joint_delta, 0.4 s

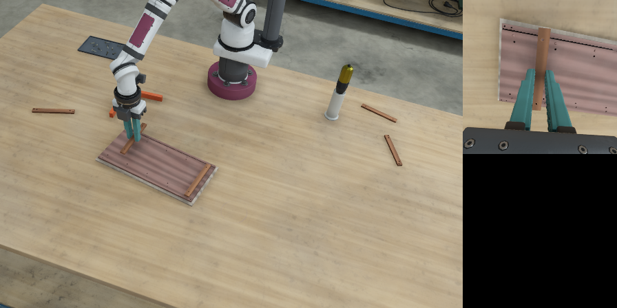R joints 23 44 92 -13 52 -34, 406 -173 822, -2 1 -100, 7 100 1, 14. Camera 1196 291 1781, -65 -14 -75, -31 95 9

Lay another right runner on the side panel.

R545569418490514504495
